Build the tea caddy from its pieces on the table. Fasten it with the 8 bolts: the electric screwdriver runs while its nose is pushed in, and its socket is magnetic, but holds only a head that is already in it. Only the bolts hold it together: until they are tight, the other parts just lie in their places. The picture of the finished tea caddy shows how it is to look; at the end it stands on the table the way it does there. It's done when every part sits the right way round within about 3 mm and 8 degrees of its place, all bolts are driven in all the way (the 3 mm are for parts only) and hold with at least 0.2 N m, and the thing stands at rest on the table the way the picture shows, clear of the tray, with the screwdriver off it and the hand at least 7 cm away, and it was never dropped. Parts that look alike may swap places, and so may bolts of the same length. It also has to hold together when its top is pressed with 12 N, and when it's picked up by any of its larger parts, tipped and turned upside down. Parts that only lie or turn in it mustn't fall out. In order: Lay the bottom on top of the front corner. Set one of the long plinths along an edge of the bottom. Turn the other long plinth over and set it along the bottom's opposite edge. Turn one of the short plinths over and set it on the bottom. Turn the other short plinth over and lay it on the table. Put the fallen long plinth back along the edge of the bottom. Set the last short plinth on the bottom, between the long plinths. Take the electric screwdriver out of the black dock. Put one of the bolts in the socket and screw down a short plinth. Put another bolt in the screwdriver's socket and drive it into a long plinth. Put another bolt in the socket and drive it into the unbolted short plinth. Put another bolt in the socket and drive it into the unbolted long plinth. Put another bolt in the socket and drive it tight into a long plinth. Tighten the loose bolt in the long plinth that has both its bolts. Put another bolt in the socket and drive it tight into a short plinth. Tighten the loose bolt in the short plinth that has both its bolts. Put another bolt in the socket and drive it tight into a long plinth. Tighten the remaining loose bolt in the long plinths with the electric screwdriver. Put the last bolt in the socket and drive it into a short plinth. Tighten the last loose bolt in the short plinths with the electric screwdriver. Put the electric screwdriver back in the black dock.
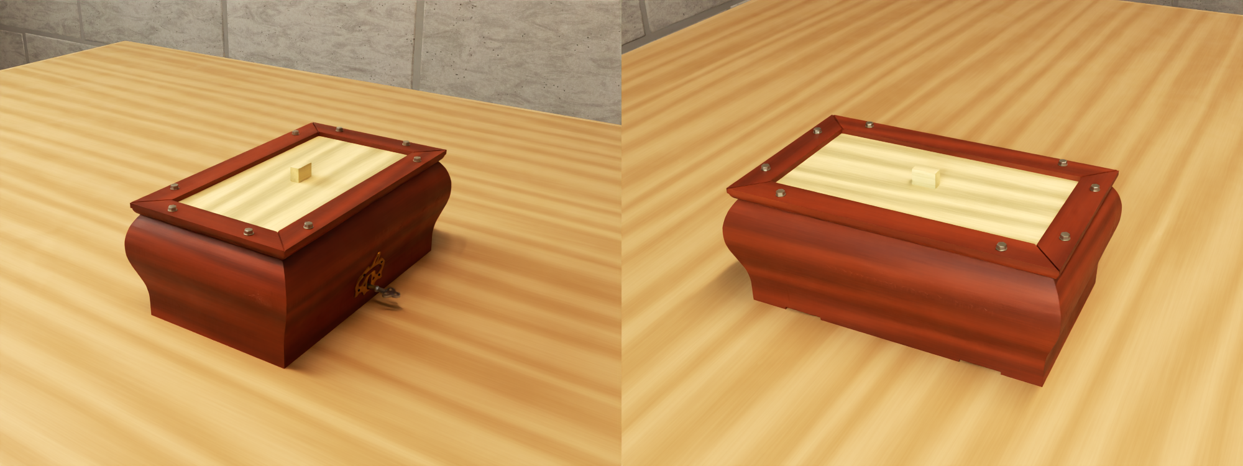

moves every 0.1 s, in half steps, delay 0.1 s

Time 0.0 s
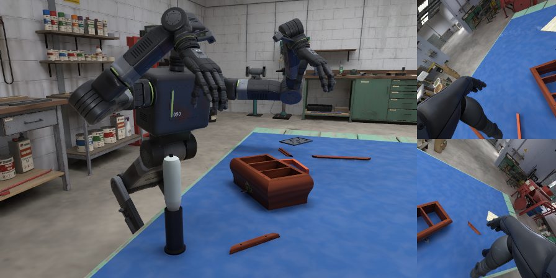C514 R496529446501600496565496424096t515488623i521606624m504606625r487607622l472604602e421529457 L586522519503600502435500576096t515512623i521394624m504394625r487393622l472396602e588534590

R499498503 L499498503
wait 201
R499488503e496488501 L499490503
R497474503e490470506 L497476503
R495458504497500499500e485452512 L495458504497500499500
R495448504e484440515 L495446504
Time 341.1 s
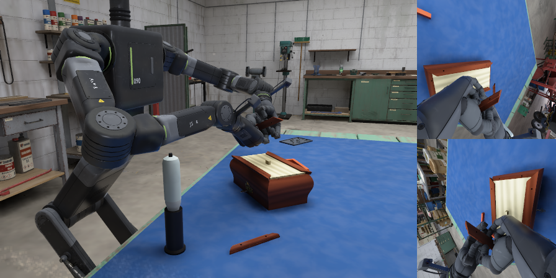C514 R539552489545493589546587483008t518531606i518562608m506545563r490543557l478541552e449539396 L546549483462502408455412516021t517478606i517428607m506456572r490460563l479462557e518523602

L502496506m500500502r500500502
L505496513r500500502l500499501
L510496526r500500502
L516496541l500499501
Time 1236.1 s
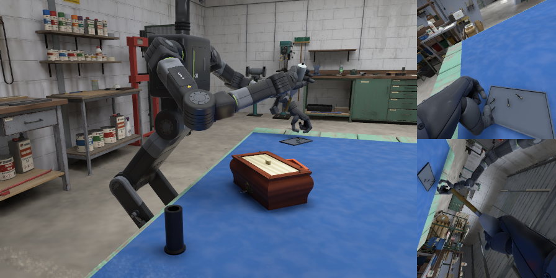C514 R597523549594508532472472592000t518566615i521578626m504542622r488559620l472566608e491538476 L621593650489597481408497538007t517468606i518437608m506457574r490460566l479461560e537530704

L520506507500546500500
L512502504500534500500
L505500502
L500498500
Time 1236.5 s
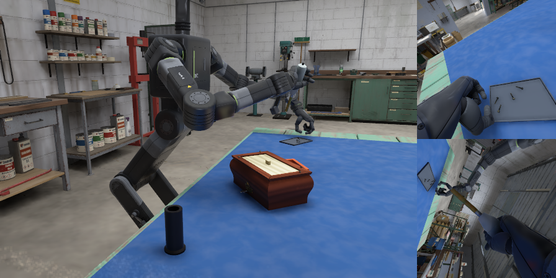C514 R597523549594508532472472592000t518566615i521578626m504542622r488559620l472566608e491538476 L624595651484597483420497559007t517468606i518437608m506457574r490460566l479461560e542534698

hold
hold
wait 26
Lt500501500
L497494497499508498500i500499500
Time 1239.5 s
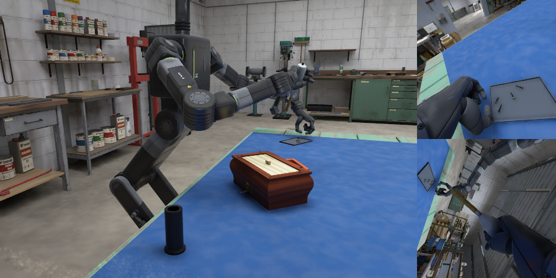C514 R597523549594508532472472592000t518566615i521578626m504542622r488559620l472566608e491538476 L624595651484597483420497559007t517469606i518437608m506457574r490460566l479461560e542534698

L495488491499520496500
L492484484499536496500
L491480476497550499500
L490484469500558500500
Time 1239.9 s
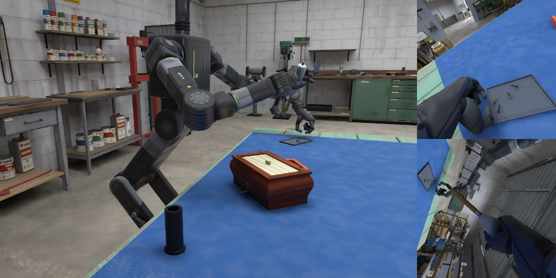C514 R597523549594508532472472592000t518566615i521578626m504542622r488559620l472566608e491538476 L622593649482597486435499576008t517469606i518436608m506457574r490460566l479461560e545535694

L490490468500562500500
L488500468503562501500
L486506469503562501500
L487508473503554501500
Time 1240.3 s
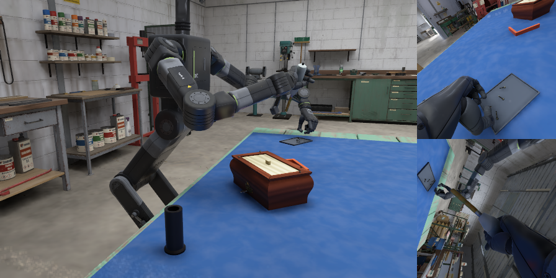C514 R597523549594508532472472592000t518566615i521578626m504542622r488559620l472566608e491538476 L620593643478597496473498596008t517469606i518436608m506457574r490460566l479461560e555535682

L490508478502542499500
L492506486502526499500
hold
hold
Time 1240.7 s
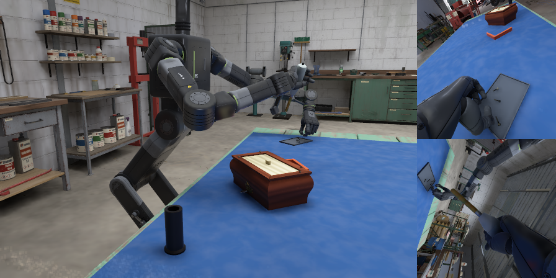C514 R597523549594508532472472592000t518566615i521578626m504542622r488559620l472566608e491538476 L619594641477597501494498600008t517469606i518436608m506457574r490460566l479461560e560535674

hold
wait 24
L496498500
hold
L493500498
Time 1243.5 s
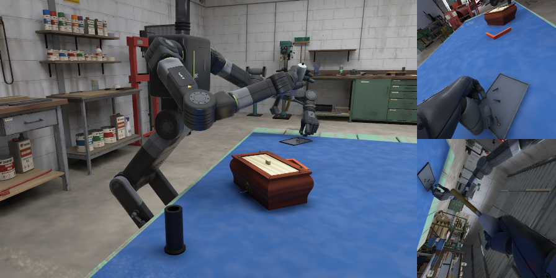C514 R597523549594508532472472592000t518566615i521578626m504542622r488559620l472566608e491538476 L618595641477597501494497600008t517469606i518436608m506457574r490460566l479461560e560535675

L490500497
L489502498
L487504499
L486504497
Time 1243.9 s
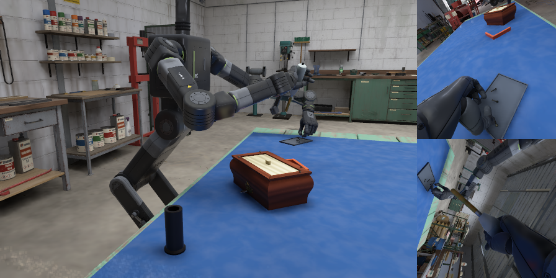C514 R597523549594508532472472592000t518566615i521578626m504542622r488559620l472566608e491538476 L617595641477597501494497600008t517469606i518436608m506457574r490460566l479461560e558536676

L486504497500498500500
L487504499
L487504499
L489502498
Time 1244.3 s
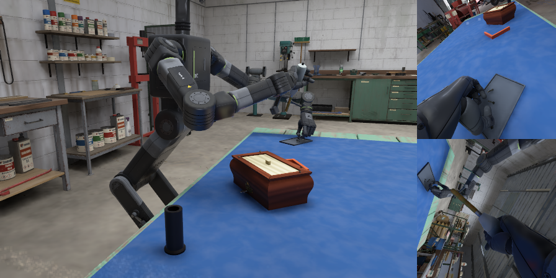C514 R597523549594508532472472592000t518566615i521578626m504542622r488559620l472566608e491538476 L614597640477597501493497600008t517469606i518436608m506457574r490460566l479461560e556537679

L488504496500498500500
L488504496
L490504497
L493504498
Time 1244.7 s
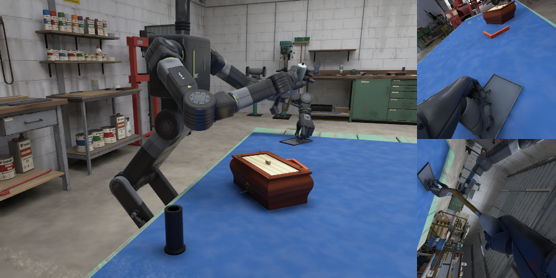C514 R597523549594508532472472592000t518566615i521578626m504542622r488559620l472566608e491538476 L613598640477597501492497600008t517469606i518436608m506457574r490460566l479461560e555538680

L495506498
L495508498
L497510499
L498510501
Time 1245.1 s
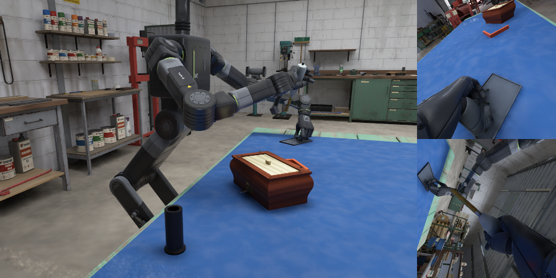C514 R597523549594508532472472592000t518566615i521578626m504542622r488559620l472566608e491538476 L612600640477597501492497600008t517469606i518436608m506457574r490460566l479461560e555539679

L500510500
L498510501
L496496500
hold
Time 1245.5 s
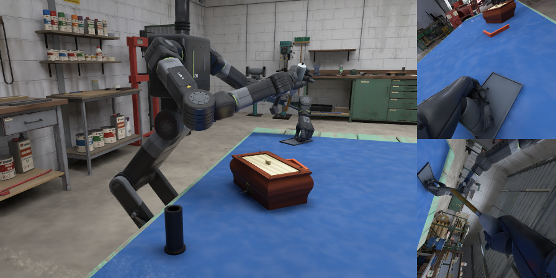C514 R597523549594508532472472592000t518566615i521578626m504542622r488559620l472566608e491538476 L612601640477597500492498600008t517469606i518437607m506457574r490460566l479461560e555539679

Li499500501
hold
hold
hold
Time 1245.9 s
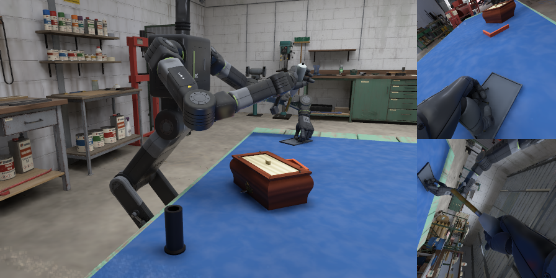C514 R597523549594508532472472592000t518566615i521578626m504542622r488559620l472566608e491538476 L612601640477597501492498600008t517469606i518436608m506457574r490460566l479461560e555539679

hold
hold
Lt500499500i500502500
Li500502499
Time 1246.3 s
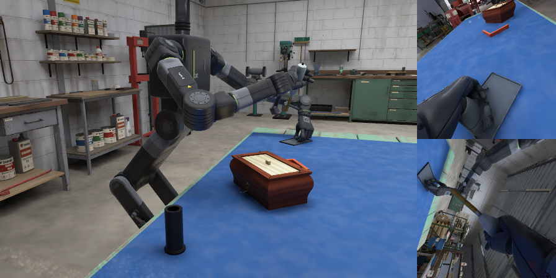C514 R597523549594508532472472592000t518566615i521578626m504542622r488559620l472566608e491538476 L612601640477597501492497600007t517469606i518437608m506457574r490460566l479461560e555539679

Lt501496499i501504498m500500498r500500498l500500498
Lt501494498i501505498m500500497r500500497l500500497
L499500498m500500497r500500497l501500497
L499502498t500496499i500503499m500500497r500500497l501500497
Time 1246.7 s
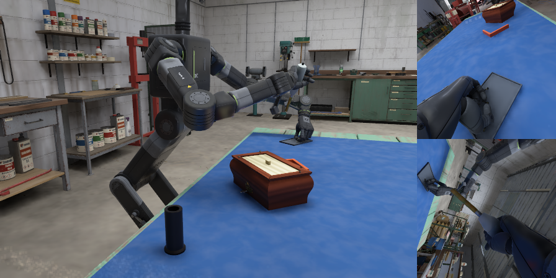C514 R597523549594508532472472592000t518566615i521578626m504542622r488559620l472566608e491538476 L612601640477597501492497600000t518464604i519442606m506457571r490460563l479461557e555539679

L497502499t500499500m500500497r500500497
L498502501t500498500i500502500m500500497r500500497l500500498
Li500502500m500500497r500500497l500500498
L498502501t500498499i500503500m500500497l500500498
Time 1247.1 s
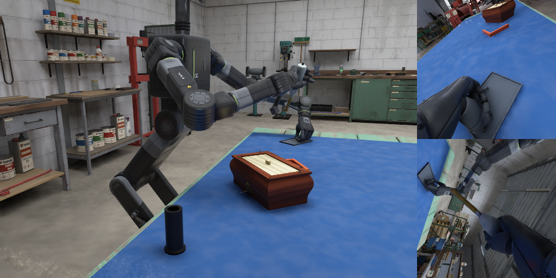C514 R597523549594508532472472592000t518566615i521578626m504542622r488559620l472566608e491538476 L612602640477597501492498600000t518462604i519444605m506457567r490460560l479461554e555540678

Lt500497499m500500497r500499497l500499498
Lm500500497
Lm500499498l500499499
Lt500497499i500503500r500499499l500499499
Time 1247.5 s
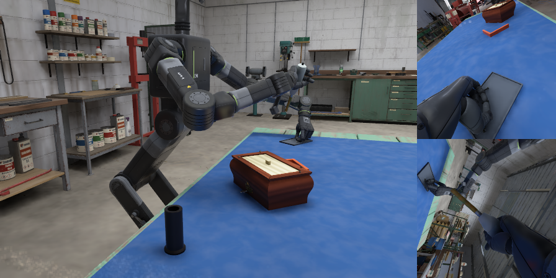C514 R597523549594508532472472592000t518566615i521578626m504542622r488559620l472566608e491538476 L612602640477597500492498600000t518460604i519446605m506456564r490459557l479460552e555540678

L496502501t500499500m500498499
Lt500498500r499498499l500499499
L496504501t500497500i500503500
Lt500497499
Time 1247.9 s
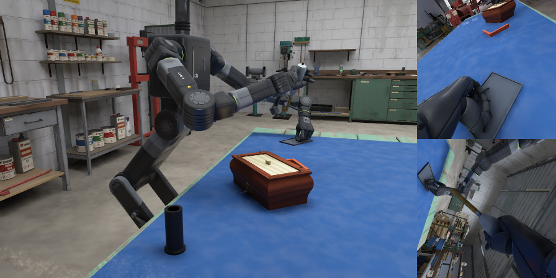C514 R597523549594508532472472592000t518566615i521578626m504542622r488559620l472566608e491538476 L612602640477597500492498600000t518460604i519446606m506455563r490457556l478459551e555540678

hold
L496504501
hold
Lt500496498
hold
Lt500496499
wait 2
Le487536473
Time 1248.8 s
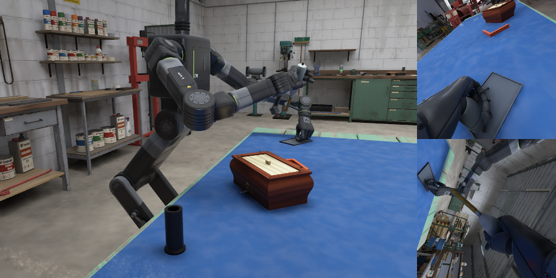C514 R597523549594508532472472592000t518566615i521578626m504542622r488559620l472566608e491538476 L612602640477597500492498600000t518459605i519446606m506455563r490457556l478458551e555540678

hold
L494504500t500496498i501504498
hold
hold
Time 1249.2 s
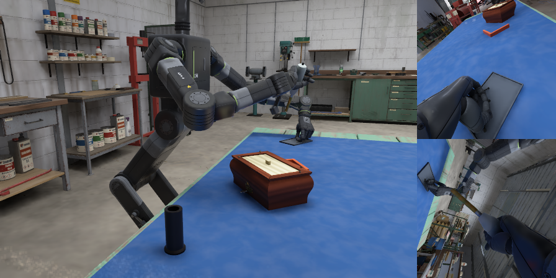C514 R597523549594508532472472592000t518566615i521578626m504542622r488559620l472566608e491538476 L613602640478597500492498600000t518459605i519446606m506455563r490457556l478458551e553544675

hold
hold
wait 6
Le497510493
hold
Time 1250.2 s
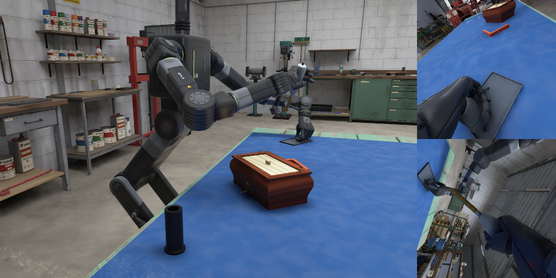C514 R597523549594508532472472592000t518566615i521578626m504542622r488559620l472566608e491538476 L613602640478597500492498600000t518459605i519446606m506455563r490457556l478458551e553544675

hold
hold
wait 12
L494500502t501492496i501507496m500501501l500500501
L496496501t502487492i502513492r500500501
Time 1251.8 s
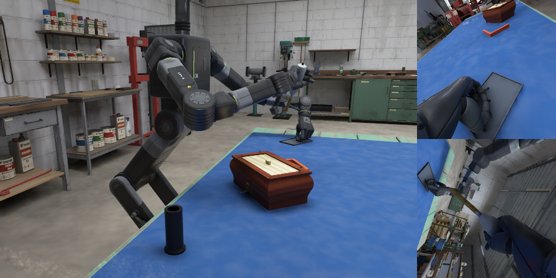C514 R597523549594508532472472592000t518566615i521578626m504542622r488559620l472566608e491538476 L612601640477597500492498600000t518459605i519446606m506455563r490457556l478458551e553545674

L496488501t502484490i503515490
L496476501r500500499
L496466500m500499499l500500499
L497464497
